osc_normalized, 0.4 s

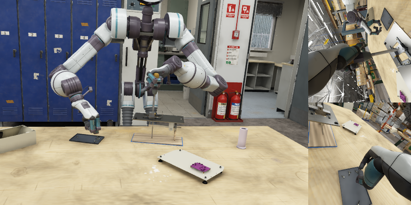R 669 -336 46, -6 11 -99, 85 52 0, 0, tips 24 46 133, 27 71 135, 9 55 93. L 677 -22 283, 92 1 -38, -6 99 -11, 0, tips 84 -119 98, 31 -42 89, 7 -42 74. Base. Camera 1966 -312 532, -95 20 -24, 19 98 6

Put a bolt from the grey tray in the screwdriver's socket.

[0.000, 0.000, 0.000, 0.000, 0.000, 0.000, 1.00, 0.000, 0.000, 0.000, 0.000, 0.000, 0.000, 0.000, 0.000, 0.000, 0.010, -0.011, -0.023, 0.021, 0.016, 0.000, 1.00, 0.000, 0.000, 0.000, 0.000, 0.000, 0.000, 0.000, 0.000, 0.000, 0.000, 0.000, 0.000]
